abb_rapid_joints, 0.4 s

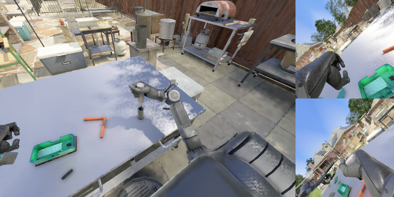R joints 9 18 14 108 103 -60 21, 450 -181 249, -1 100 9, 99 0 16, 0, tips 35 62 104, 20 35 76, 5 35 76, -9 30 73, -21 29 72. L joints 26 59 -26 125 27 -58 38, 506 270 175, 43 0 -90, -89 19 -42, 3, tips 18 -34 105, 18 -60 106, 6 -43 71, -10 -40 64, -21 -39 57. Torso joints 270. Base. Head -32 43. Camera 90 -44 601, 57 -39 -72, -53 -84 3
T_ROB_R: MoveAbsJ [8.7,17.6,14.2,108.2,103.2,-60.5,20.9], vmax, fine, tool0;
T_ROB_R: g_MoveTo 0.0;
T_ROB_R: Set_thumb [34.9,62.4,103.8];
T_ROB_R: Set_index [19.7,35.3,75.5];
T_ROB_R: Set_middle [5.4,35.3,75.9];
T_ROB_R: Set_ring [-8.9,30.0,72.9];
T_ROB_R: Set_little [-20.8,29.0,71.7];
T_ROB_L: MoveAbsJ [26.2,58.6,-25.5,125.3,26.9,-57.5,38.3], vmax, fine, tool0;
T_ROB_L: g_MoveTo 2.8;
T_ROB_L: Set_thumb [17.8,-33.8,104.9];
T_ROB_L: Set_index [18.4,-60.1,105.5];
T_ROB_L: Set_middle [6.4,-43.1,71.5];
T_ROB_L: Set_ring [-9.8,-40.4,63.6];
T_ROB_L: Set_little [-20.7,-39.1,57.4];
Set_torso [270.1];
Set_base [0.0,0.0,0.0];
Set_head [-32.4,43.3];

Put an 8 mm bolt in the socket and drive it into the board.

T_ROB_R: MoveAbsJ [17.8,21.5,8.3,111.9,97.1,-57.4,36.0], vmax, fine, tool0;
T_ROB_R: Set_thumb [32.8,74.7,95.7];
T_ROB_R: Set_index [19.3,42.4,51.6];
T_ROB_R: Set_middle [5.4,43.2,50.8];
T_ROB_R: Set_ring [-10.4,39.3,47.3];
T_ROB_R: Set_little [-21.9,40.5,45.1];
T_ROB_L: MoveAbsJ [22.9,61.6,-24.9,124.0,31.3,-58.9,39.8], vmax, fine, tool0;
T_ROB_L: g_MoveTo 0.0;
T_ROB_L: Set_thumb [18.3,-40.2,102.8];
T_ROB_L: Set_index [19.3,-53.3,104.1];
T_ROB_L: Set_middle [6.4,-43.1,66.7];
T_ROB_L: Set_ring [-9.8,-40.3,58.9];
T_ROB_L: Set_little [-20.8,-39.7,53.9];
